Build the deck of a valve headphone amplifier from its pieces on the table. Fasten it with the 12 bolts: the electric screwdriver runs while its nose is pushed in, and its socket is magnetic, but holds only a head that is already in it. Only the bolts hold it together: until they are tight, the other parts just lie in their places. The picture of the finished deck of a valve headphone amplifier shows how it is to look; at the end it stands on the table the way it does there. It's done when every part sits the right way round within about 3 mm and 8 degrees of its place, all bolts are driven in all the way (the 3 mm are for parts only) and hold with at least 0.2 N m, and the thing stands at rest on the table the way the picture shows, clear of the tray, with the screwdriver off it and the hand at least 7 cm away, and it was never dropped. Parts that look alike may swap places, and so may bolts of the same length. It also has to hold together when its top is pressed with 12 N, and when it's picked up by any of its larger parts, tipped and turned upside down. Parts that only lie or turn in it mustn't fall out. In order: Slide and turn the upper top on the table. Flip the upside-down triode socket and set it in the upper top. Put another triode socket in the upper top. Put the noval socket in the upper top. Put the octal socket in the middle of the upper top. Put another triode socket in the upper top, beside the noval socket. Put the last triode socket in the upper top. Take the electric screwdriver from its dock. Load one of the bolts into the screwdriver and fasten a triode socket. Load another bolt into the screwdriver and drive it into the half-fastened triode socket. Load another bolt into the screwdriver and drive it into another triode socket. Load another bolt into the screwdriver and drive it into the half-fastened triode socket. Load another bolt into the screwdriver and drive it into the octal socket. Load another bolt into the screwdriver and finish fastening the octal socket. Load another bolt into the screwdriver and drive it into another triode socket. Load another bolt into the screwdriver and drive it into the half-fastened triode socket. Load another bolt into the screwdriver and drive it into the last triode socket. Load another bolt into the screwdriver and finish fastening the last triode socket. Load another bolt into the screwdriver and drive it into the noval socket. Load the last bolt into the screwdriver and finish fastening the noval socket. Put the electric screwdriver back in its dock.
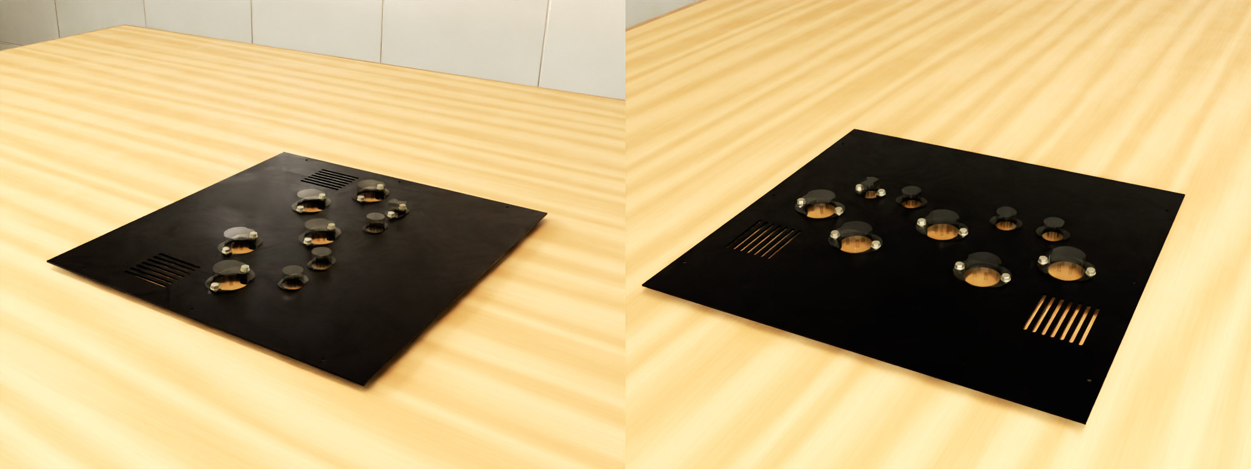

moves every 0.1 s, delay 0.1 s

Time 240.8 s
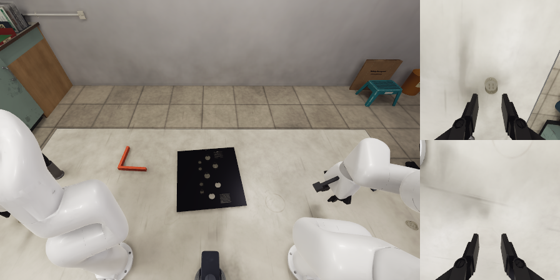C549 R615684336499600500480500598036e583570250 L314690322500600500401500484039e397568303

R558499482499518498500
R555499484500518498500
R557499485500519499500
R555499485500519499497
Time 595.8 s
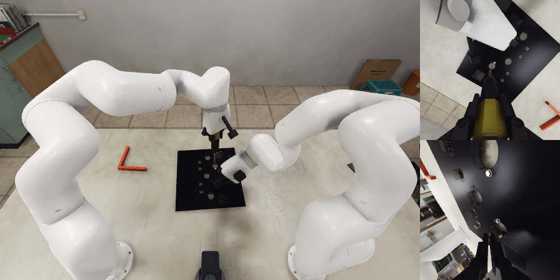C549 R506695354430567475571569485006e571569311 L504656386500600500421500438033e435570308

R497506500
hold
hold
hold
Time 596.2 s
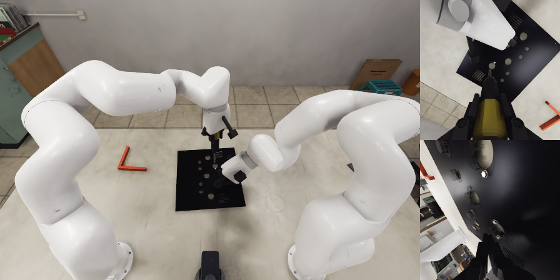C549 R507696354430567475571569485006e571569312 L503656386500600500421500438033e435570308

hold
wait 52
L501500500
L501501501
hold
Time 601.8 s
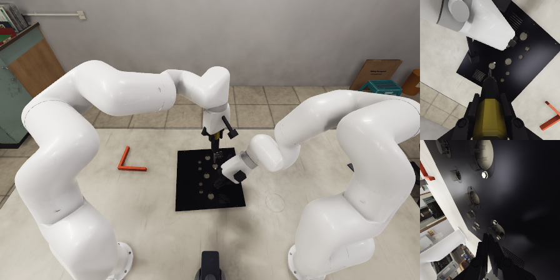C549 R507696354430567475571569485006e571570312 L504656386500600500421500438033e435570308

hold
hold
L500499500
hold
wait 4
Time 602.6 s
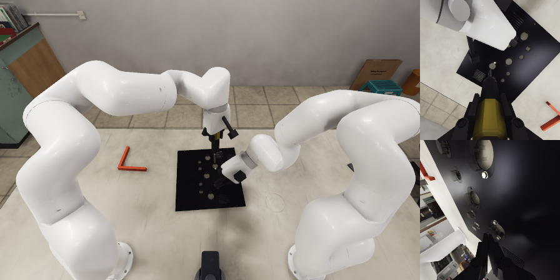C549 R507696354430567475571569485006e571570312 L504656386500600500421500438033e435570308

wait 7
L500500500
L500501500
hold
L500500500
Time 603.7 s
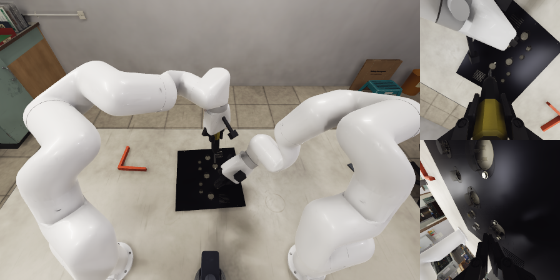C549 R507696354430567475571569485006e571570312 L504657386500600500421500438033e435570308

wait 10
L500500500
L500502500
L500503500
hold
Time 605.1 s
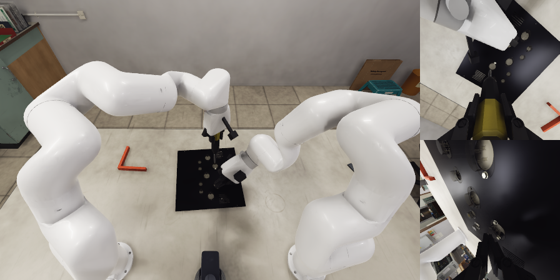C549 R507696354430567475571569485006e571570312 L504658386500600500421500438033e435570309

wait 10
L500500500
L500502500
L500504500
L500505500
L500506500
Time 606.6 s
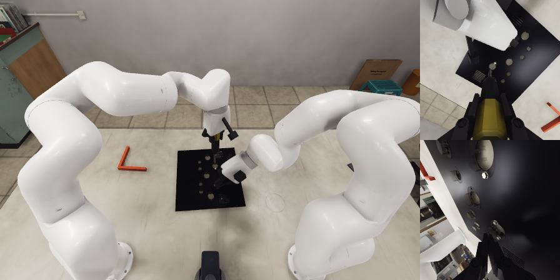C549 R507696354430567475571569485006e571570312 L504658386500600499421499438033e435570309

hold
L500506500
hold
L499506499
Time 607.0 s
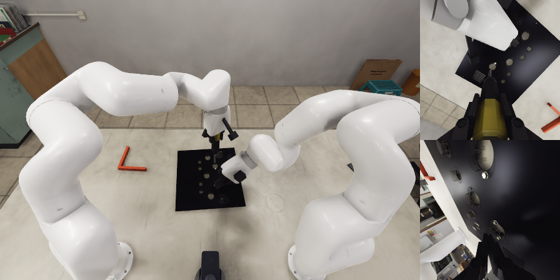C549 R507696354430567475571569485006e571570312 L504658386499600499421499438033e436570309

hold
L499506499
L500506500
hold
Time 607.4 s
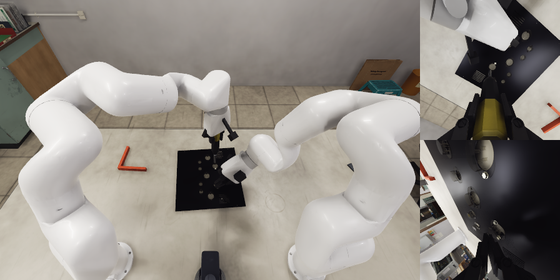C549 R507696354430567475571569485006e571570312 L504659386500600499421499438033e436570309

L500506500
hold
L499506499
L499506499
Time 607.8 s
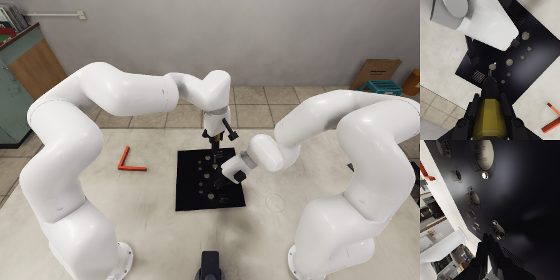C549 R507696354430567475571569485006e571570312 L504659386499600499421499438033e436571309

hold
L500506500
L500507500
hold
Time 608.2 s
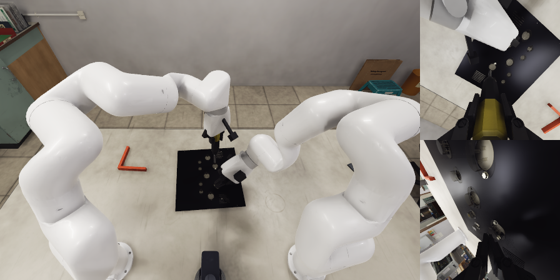C549 R507696354430567475571569485006e571570312 L504659386499600499421499438033e436570309

hold
hold
hold
hold
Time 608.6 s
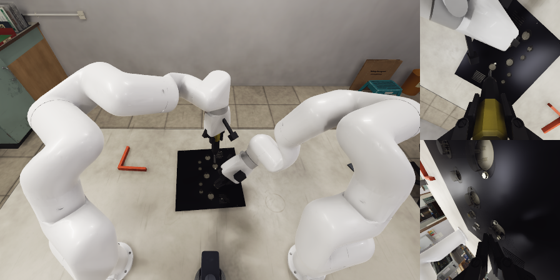C549 R507696354430567475571569485006e571570312 L504659386499600499421499438033e436571310

hold
hold
hold
hold
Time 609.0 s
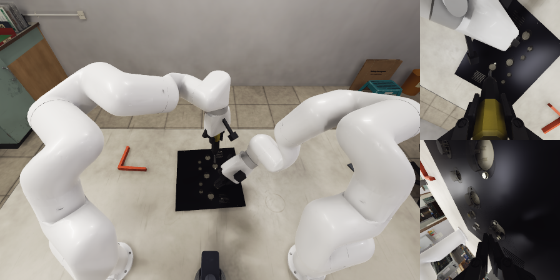C549 R507696354430567475571569485006e571570312 L504659386499600499421499438033e436571310

L499506499
hold
hold
L500507500
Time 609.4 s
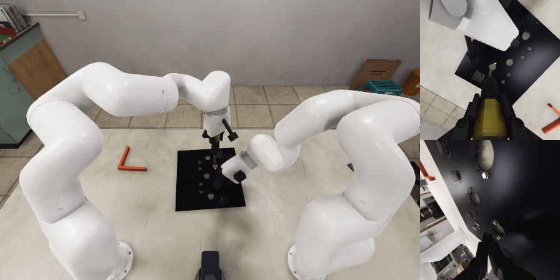C549 R507696354430567475571569485006e571570312 L504659386499600499421499438033e436570309

hold
hold
hold
hold
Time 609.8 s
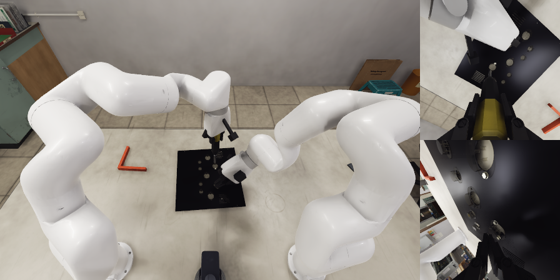C549 R507696354430567475571569485006e571570312 L504660386499600499421499438033e436571310

L499506499
hold
hold
hold
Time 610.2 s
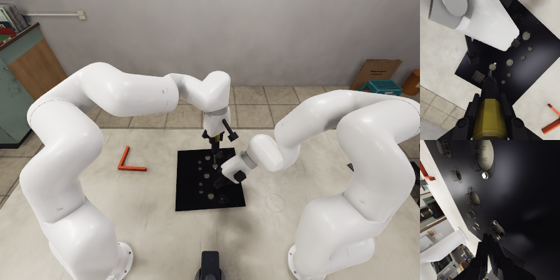C549 R507696354430567475571569485006e571570312 L504660386500600499422499437033e436570309

L500507500
hold
hold
L499507499
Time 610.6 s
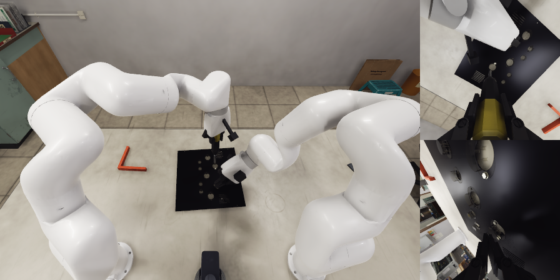C549 R507696354430567475571569485006e571570312 L504660386499600499421499438033e436571310

hold
hold
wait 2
L499504500
L499500500
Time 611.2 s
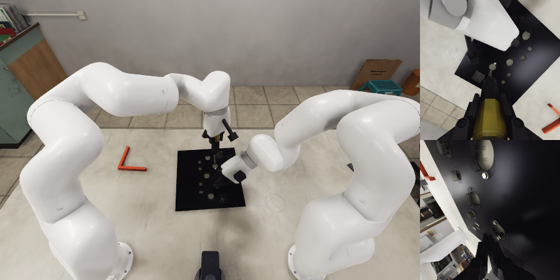C549 R507696354430567475571569485006e571570312 L504660386499600499421499438033e436571310

L499497500
L500495500
L500496500
hold
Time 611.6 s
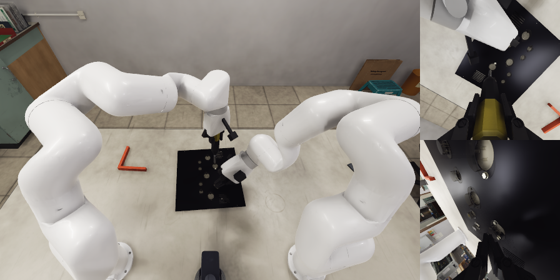C549 R507696354430567475571569485006e571570312 L504659386500600500421500438033e435570309

hold
hold
hold
hold
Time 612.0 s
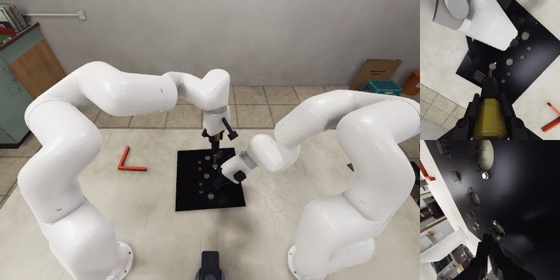C549 R507696354430567475571569485006e571570312 L504658386500600500421500438033e435570309

hold
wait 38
R497500498 L500495500
R498494498 L500490501
R502488498 L501485499
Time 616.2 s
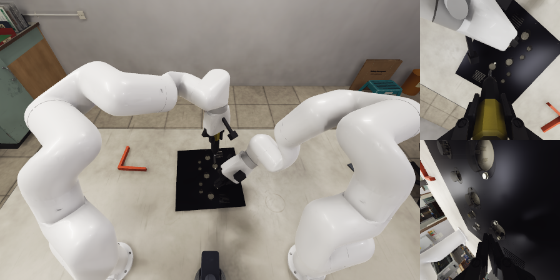C549 R506695354430567475571569485006e571570312 L504657386500600499421499438033e435570309

R509484500500500499500 L504486496
R523484504502502497500 L509486491500499500500
R536486507503502495500 L513485487
R550489510504503494500 L515482486500498500500
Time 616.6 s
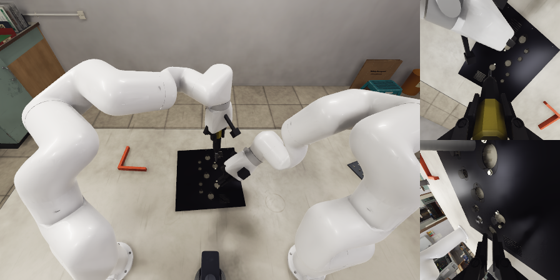C549 R512690354432569477573567485007e573567306 L506652384500600499422499438033e435570308

R555491510504503493500 L515484486500498500500
R557493509503503493500 L513487487500498500500
R556494509503503492500 L512486489500498500500
R557497508503504492500 L511485489500498500500
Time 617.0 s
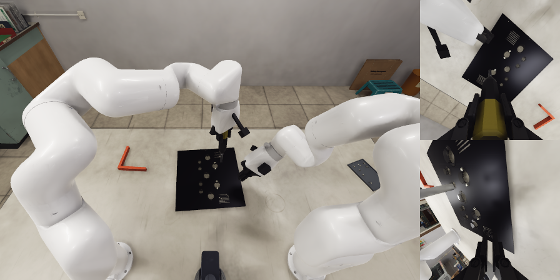C549 R534686358438576484578561485007e578564295 L511646379500600500424500435033e435569306

R555501506503503492500 L510487490500498500500
R558503507504504492500 L509488491500498500500
R556503508504504492500 L510486491500498500500
R554503508503504492500 L511487490500498500500
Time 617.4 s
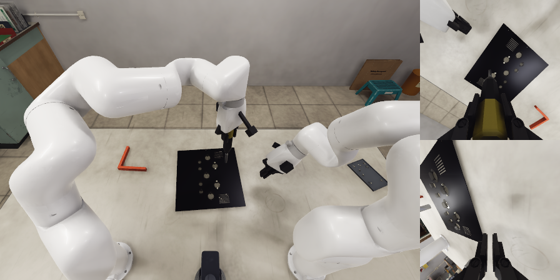C549 R557686361445583492583553484007e581563289 L516641375500600500426500433033e436569304

R554503509503503491500 L512487489500498500500
R555503508503503491500 L514486487500498500500
R556504507503504491500 L517484485500498500500
R555503506503504492500 L517483485500498500500
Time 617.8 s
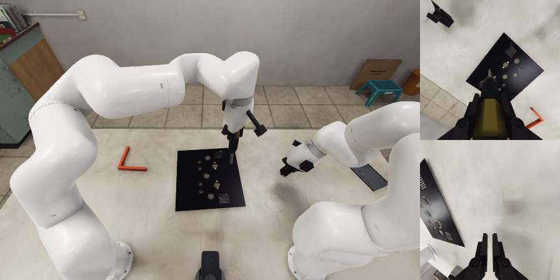C549 R580687364455589498588544482007e583563289 L521636370500600500428500431033e437569304

R556503506503504491500 L514485488
R557501506503504491500 L509487492500499500500
R557499506504504491500 L505492496
R557498506504504491500 L502497499
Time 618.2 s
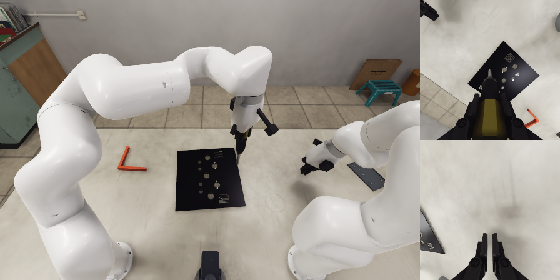C549 R603688367466594505591534478007e585563292 L526630365500600500429500430033e439570304

R557498507503504490500
R557497508503504490500
R558495508503504490500
R555494506503504491500
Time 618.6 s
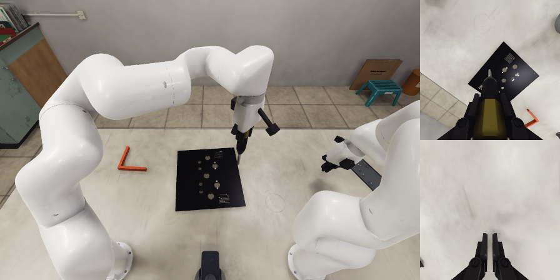C549 R626687370479597511594523474007e588564295 L526630365500600500429500430033e439570304

R552495504503504491500
R553496503503505490500
R555496503503504489500
R554498504503504490500
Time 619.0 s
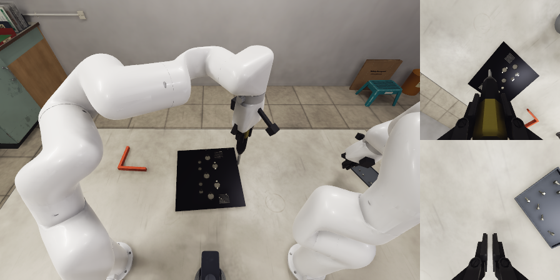C549 R648685372492598516594512470007e592566300 L526630365500600500429500430033e439570304

R554500504502504490500
R542505505502503492500
R530509504501502494500
R516511502501502497500
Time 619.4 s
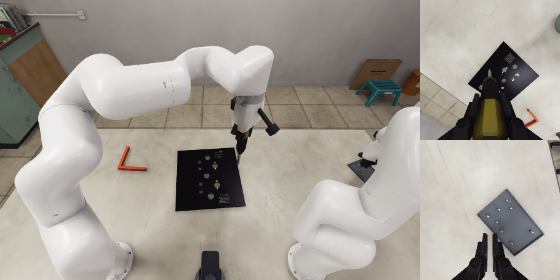C549 R668686373505598519594502465007e597569307 L526630365500600500429500430033e439570304

R506506502
hold
hold
hold
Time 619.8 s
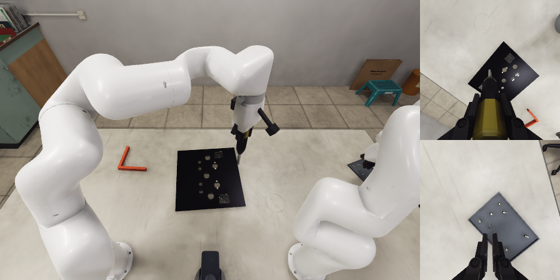C549 R671688374507598519593501464007e599570310 L526630365500600500429500430033e439570304

hold
hold
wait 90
R501501502500500500503
R502506506500500500503
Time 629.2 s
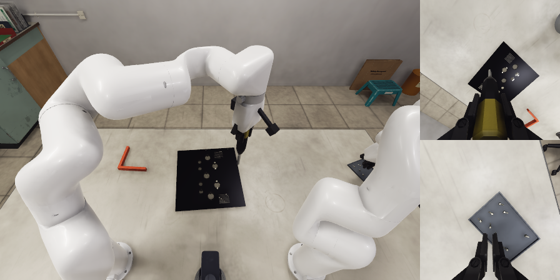C549 R671688374507598519593501464007e599570310 L526630365500600500429500430033e439570304

R503511510500500500493
R505516513
R508515513
R506514509
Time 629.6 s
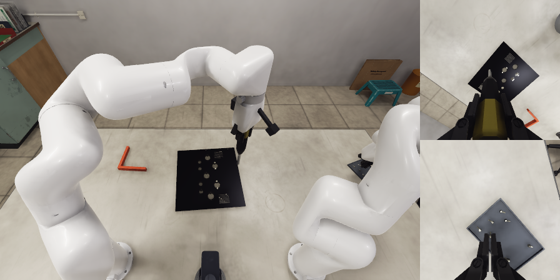C549 R673693378507598519593501464000e601573314 L526630365500600500429500430033e439570304

R503511505
R502510502
R501509500
R500505500
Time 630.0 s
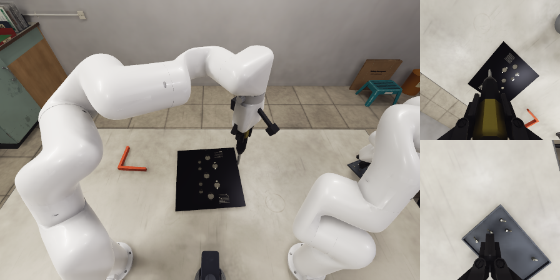C549 R674698380507598519593501464000e604576318 L526630365500600500429500430033e439570304

hold
R500500500
hold
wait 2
R499501500
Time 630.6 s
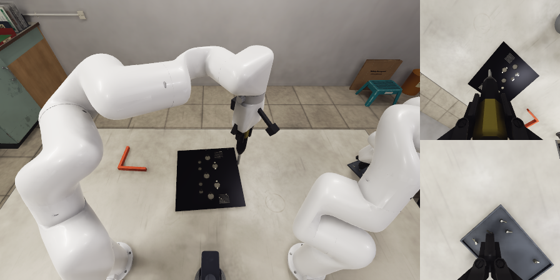C549 R674698380507598519593501464000e604577319 L526630365500600500429500430033e439570304

R498502500
hold
hold
hold
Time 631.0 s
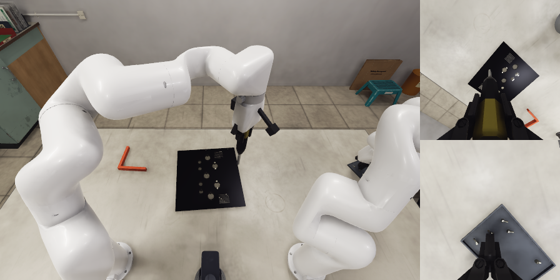C549 R673699380507598520593501464000e604577319 L526630365500600500429500430033e439570304

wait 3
R499500498
R497500493
R496500488
R497500490
R498501495
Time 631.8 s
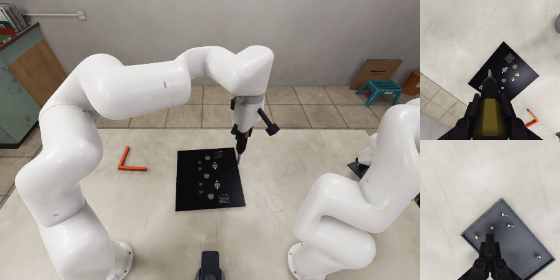C549 R672699377507598520593500464000e604576317 L526630365500600500429500430033e439570304

hold
hold
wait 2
R500499500
R500494500499500500500
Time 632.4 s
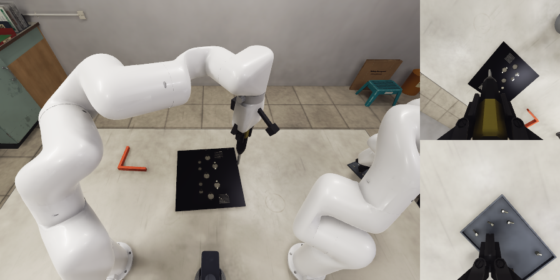C549 R672699376507598520593501464000e604575317 L526630365500600500429500430033e439570304

R499487499499500500508
R498481495497500501500
R496482489496500502509
R496483489496500502500
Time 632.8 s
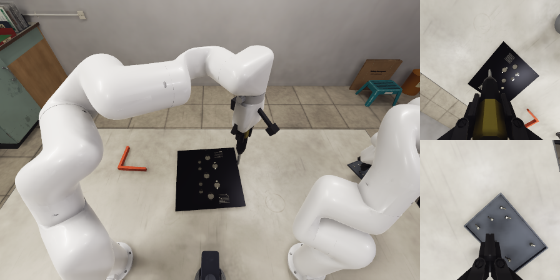C549 R671693375506598517593500464002e601573314 L526630365500600500429500430033e439570304

R497486491496500501500
R498492496
hold
hold
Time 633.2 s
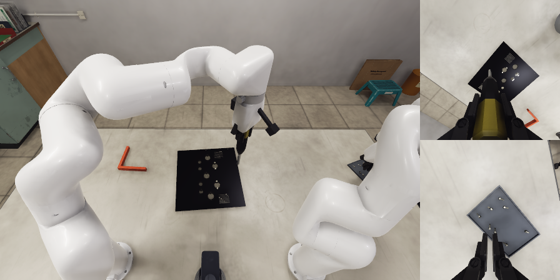C549 R670689372505599513593500464008e599571311 L526630365500600500429500430033e439570304

hold
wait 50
R500501501
R502505504500501500500
R503511508500503500500
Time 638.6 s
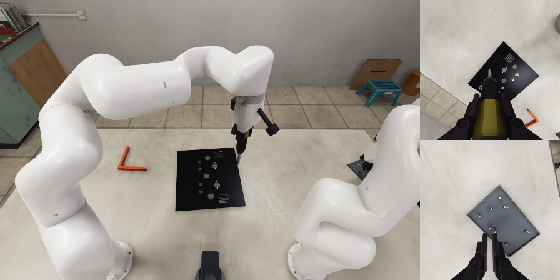C549 R670689372505599513593500464008e599571311 L526630365500600500429500430033e439570304

R504516510500504500500
R504517511500503500500
R503515508500502500500
R502512504
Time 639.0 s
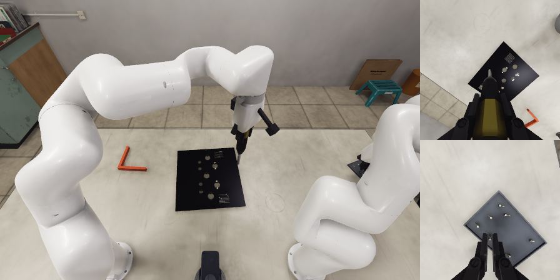C549 R672694376505599512592500460008e601574316 L526630365500600500429500430033e439570304

R502509500
R501507500
R500504500
hold
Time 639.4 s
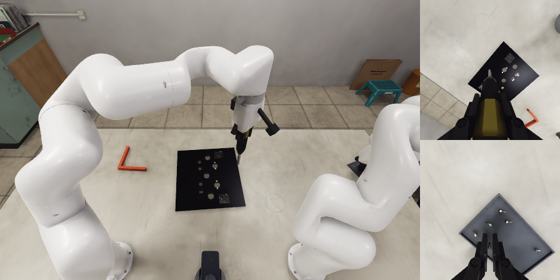C549 R672699376505599512591500459008e603576319 L526630365500600500429500430033e439570304

hold
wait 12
R500501500
R500502500
R499503499
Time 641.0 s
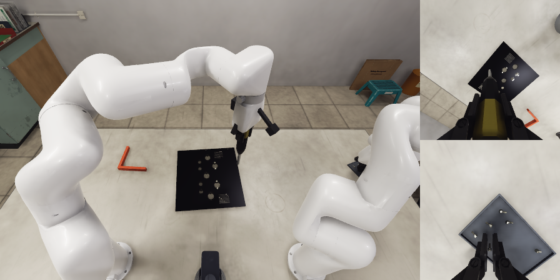C549 R672699377506599512591500459008e603576319 L526630365500600500429500430033e439570304

hold
hold
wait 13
R500500500500500500492
hold
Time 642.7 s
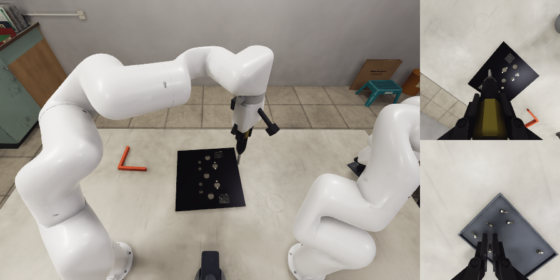C549 R672700376506599512591500459008e603577319 L526630365500600500429500430033e439570304

hold
hold
hold
hold
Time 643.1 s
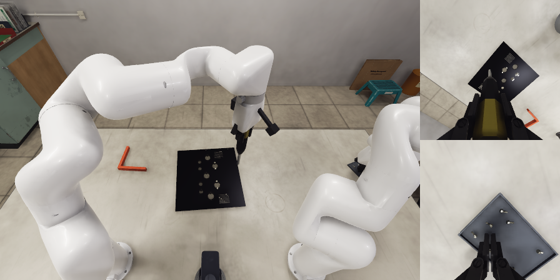C549 R672700376506599512591500459002e603577319 L526630365500600500429500430033e439570304

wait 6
R500499500 L500498500
R500491501 L499495501
R501481501 L499491501
R501467502499502503500 L499491501
